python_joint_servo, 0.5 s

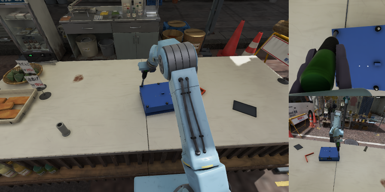R joints -12 46 -10 76 25 36 139, 761 116 250, 48 23 -85, 27 -96 -10, 30. Torso joints 549. Base. Camera 21 180 778, 69 -4 -72, -6 -100 0
arm.servo_j([-0.209, 0.811, -0.166, 1.330, 0.430, 0.626, 2.425])
arm.gripper.move(0.030)
torso.move(0.549)
base.move(0.000, 0.000, 0.000)

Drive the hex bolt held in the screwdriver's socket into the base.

arm.servo_j([-0.250, 0.830, -0.226, 1.273, 0.363, 0.719, 2.463])
arm.gripper.move(0.000)
